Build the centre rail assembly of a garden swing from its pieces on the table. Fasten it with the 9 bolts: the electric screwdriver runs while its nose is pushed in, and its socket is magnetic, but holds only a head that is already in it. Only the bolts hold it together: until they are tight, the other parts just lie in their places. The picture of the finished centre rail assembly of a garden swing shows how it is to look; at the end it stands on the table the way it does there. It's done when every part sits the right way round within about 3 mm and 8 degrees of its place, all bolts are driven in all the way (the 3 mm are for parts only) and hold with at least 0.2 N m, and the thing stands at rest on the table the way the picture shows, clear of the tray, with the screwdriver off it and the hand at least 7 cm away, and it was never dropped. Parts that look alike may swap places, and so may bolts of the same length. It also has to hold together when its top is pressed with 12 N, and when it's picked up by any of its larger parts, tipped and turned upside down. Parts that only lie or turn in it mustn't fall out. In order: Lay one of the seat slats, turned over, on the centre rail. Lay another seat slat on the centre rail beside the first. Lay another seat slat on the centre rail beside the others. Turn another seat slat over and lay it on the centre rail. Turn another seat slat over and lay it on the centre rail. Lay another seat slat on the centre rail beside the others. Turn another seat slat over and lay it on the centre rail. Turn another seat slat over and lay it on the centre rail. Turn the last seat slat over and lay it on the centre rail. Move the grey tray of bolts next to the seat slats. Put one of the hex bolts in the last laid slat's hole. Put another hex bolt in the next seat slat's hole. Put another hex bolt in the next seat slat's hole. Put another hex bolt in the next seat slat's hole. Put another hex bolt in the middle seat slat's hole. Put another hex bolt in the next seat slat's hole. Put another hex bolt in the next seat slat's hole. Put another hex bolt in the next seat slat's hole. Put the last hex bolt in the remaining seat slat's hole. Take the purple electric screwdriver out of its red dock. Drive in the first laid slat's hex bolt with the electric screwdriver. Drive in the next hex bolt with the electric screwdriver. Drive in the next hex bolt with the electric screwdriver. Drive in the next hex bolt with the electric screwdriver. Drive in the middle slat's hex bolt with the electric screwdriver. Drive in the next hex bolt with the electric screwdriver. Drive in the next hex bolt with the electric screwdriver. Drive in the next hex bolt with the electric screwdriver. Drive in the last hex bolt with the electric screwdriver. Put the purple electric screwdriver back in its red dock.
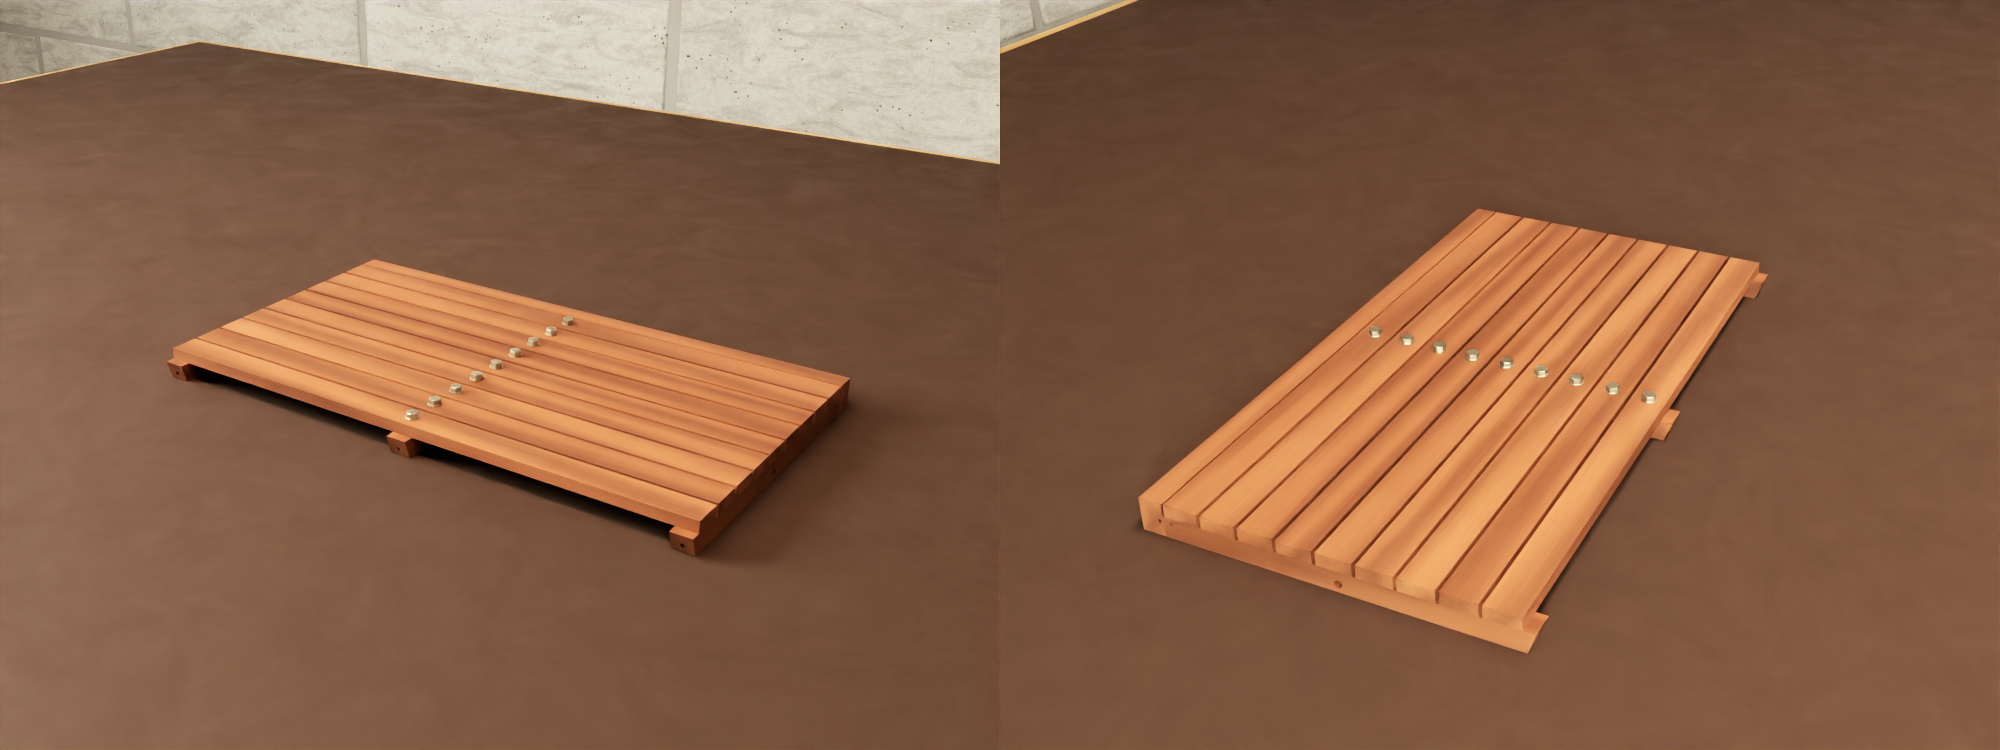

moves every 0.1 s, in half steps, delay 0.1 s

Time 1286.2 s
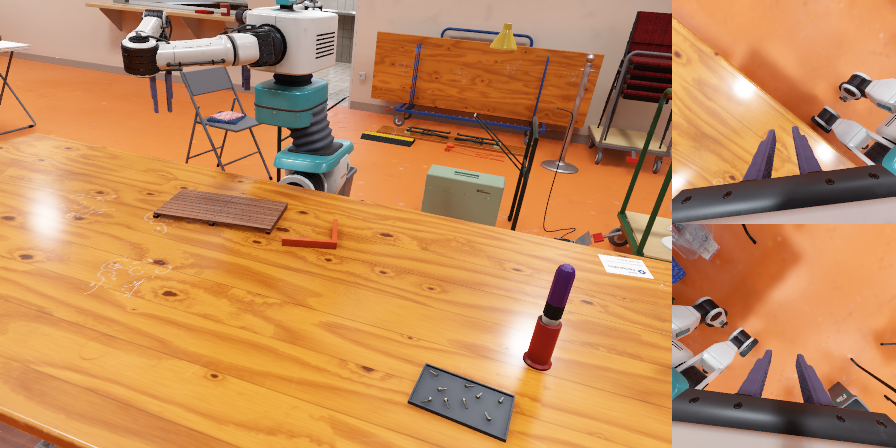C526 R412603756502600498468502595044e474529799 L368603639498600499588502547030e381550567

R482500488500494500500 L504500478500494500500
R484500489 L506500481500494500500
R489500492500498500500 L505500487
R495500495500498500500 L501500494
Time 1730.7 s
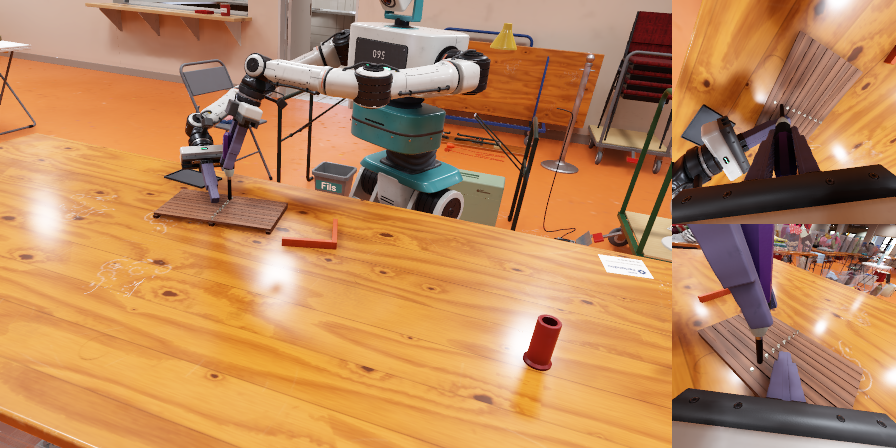C526 R425637551537554425410500456000e440580665 L432615557468594487542502409027e523553538

hold
hold
hold
L500512500
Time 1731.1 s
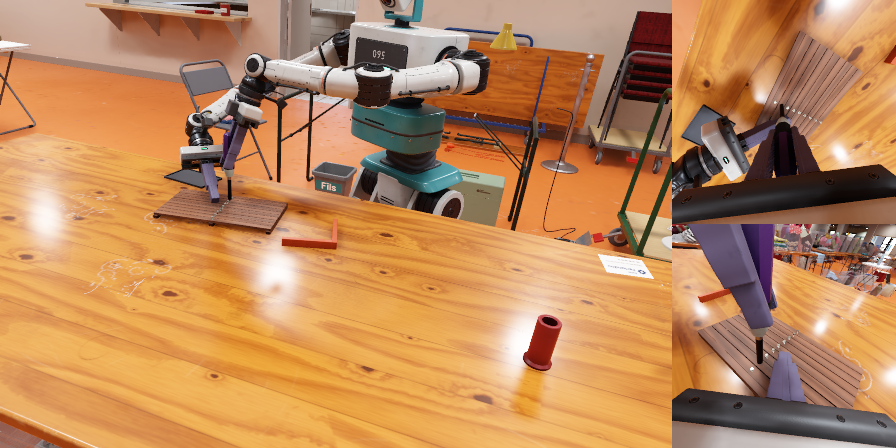C526 R425637551537554425410500456000e440580665 L432615557468594487542502409027e523553538

hold
hold
L500512498
L500514498
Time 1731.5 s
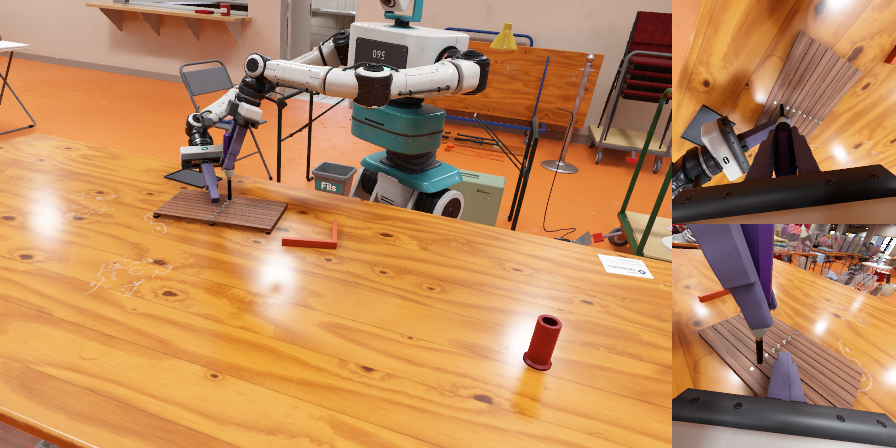C526 R425637551537554425410500456000e440580665 L432616557468594487542502409027e523553538

hold
hold
hold
L500512500
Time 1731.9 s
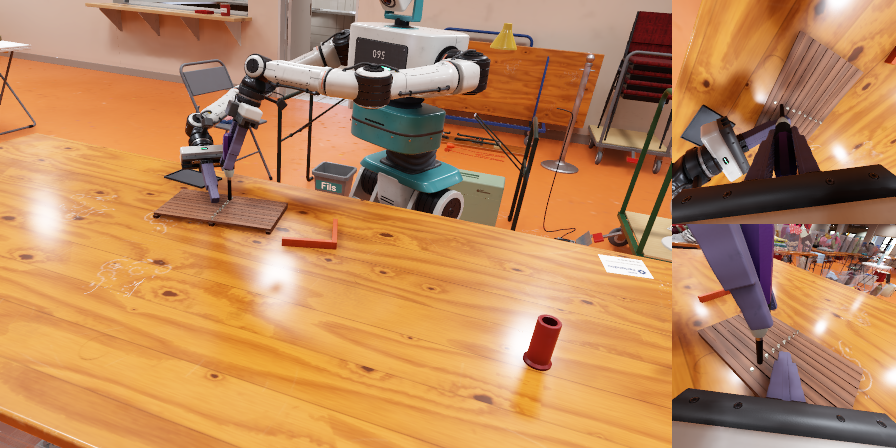C526 R425637551537554425410500456000e440580665 L432616557468594487542502409027e523553538

hold
hold
hold
hold
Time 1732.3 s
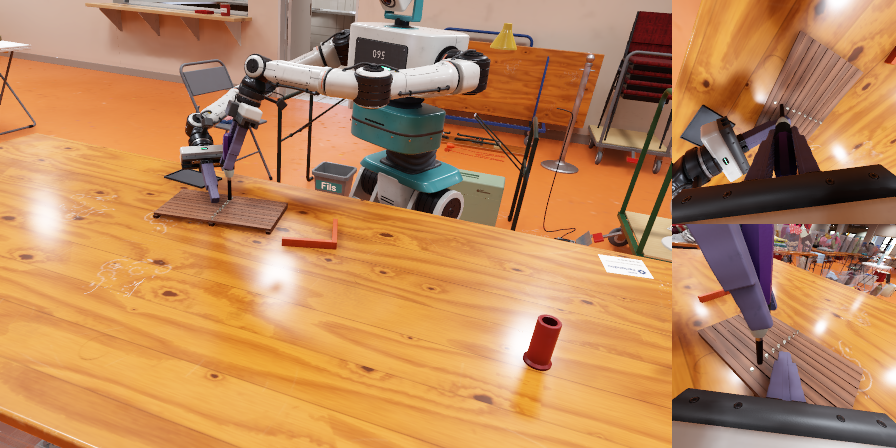C526 R425637551537554425410500456000e440580665 L432616557468594487542502409027e523553538

L500512500
hold
hold
L500512500
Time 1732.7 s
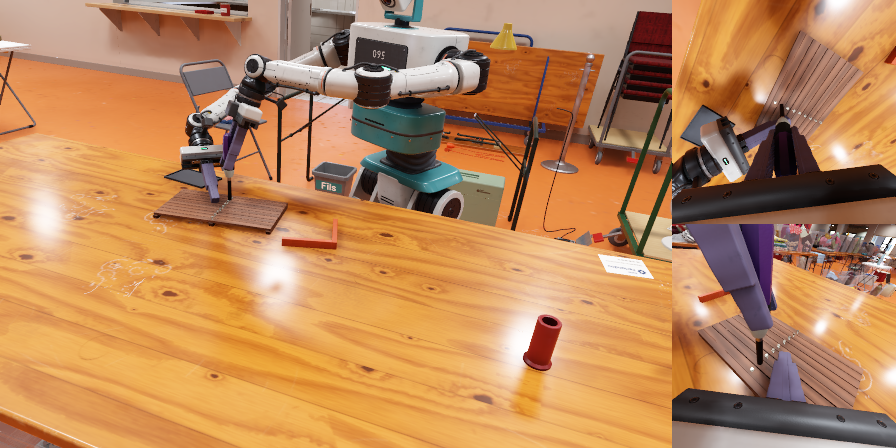C526 R425637551537554425410500456000e440580665 L432616557468594487542502409027e523553538

hold
L500512498
hold
hold
